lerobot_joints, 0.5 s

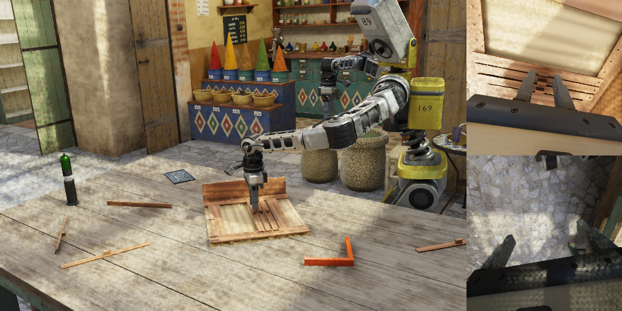R joints 104 59 -91 130 -77 93 -110, 327 -202 221, -1 1 -100, -1 100 1, 110. L joints 66 71 -77 81 84 -78 -140, 441 471 57, 2 0 -100, 51 -86 1, 32. Torso joints 373. Base. Camera -71 1771 677, 39 -87 -30, -92 -39 -6
{"right_j1.pos": 103.7, "right_j2.pos": 59.5, "right_j3.pos": -91.0, "right_j4.pos": 129.5, "right_j5.pos": -77.2, "right_j6.pos": 93.5, "right_j7.pos": -110.1, "right_grip.pos": 100, "left_j1.pos": 65.7, "left_j2.pos": 71.4, "left_j3.pos": -77.0, "left_j4.pos": 80.9, "left_j5.pos": 84.3, "left_j6.pos": -77.7, "left_j7.pos": -140.0, "left_grip.pos": 29, "t1.pos": 372.7, "forward.pos": 0.0, "left.pos": 0.0, "turn_left.pos": 0.0}

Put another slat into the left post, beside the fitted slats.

{"right_j1.pos": 103.7, "right_j2.pos": 59.5, "right_j3.pos": -91.0, "right_j4.pos": 129.5, "right_j5.pos": -77.3, "right_j6.pos": 93.5, "right_j7.pos": -110.1, "right_grip.pos": 100, "left_j1.pos": 67.5, "left_j2.pos": 75.0, "left_j3.pos": -74.3, "left_j4.pos": 104.0, "left_j5.pos": 83.1, "left_j6.pos": -84.5, "left_j7.pos": -120.9, "left_grip.pos": 29, "t1.pos": 372.7, "forward.pos": 0.1, "left.pos": 0.1, "turn_left.pos": 0.0}
